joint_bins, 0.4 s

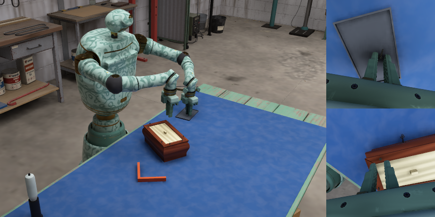R joints 100 23 -91 84 124 -108 35, 553 -99 154, 0 0 -100, 87 -49 0, 16. L joints 76 41 -83 96 101 -99 -24, 506 206 17, 0 0 -100, 94 -35 0, 13. Torso joints 258. Base. Camera 1489 -1600 1087, -49 75 -45, 83 55 2

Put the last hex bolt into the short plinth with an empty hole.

128 128 128 128 128 128 128 38 127 132 130 124 129 129 118 31 128 128 128 128
